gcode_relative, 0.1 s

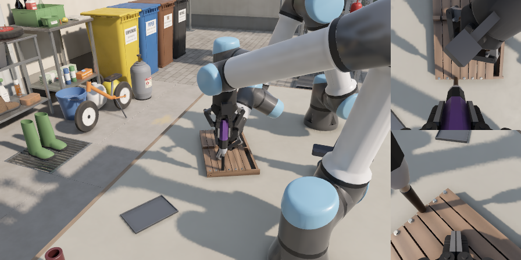R 382 60 812, 22 59 -77, 94 -34 1, 0. L 354 129 946, 1 -3 -100, -90 -44 0, 27. Camera 72 1046 1454, 34 -82 -47, -93 -38 -2

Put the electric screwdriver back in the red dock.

T2 G91 G1 X0.0 Y0.0 Z0.0 A0.0 B0.0 C0.0 S18.3
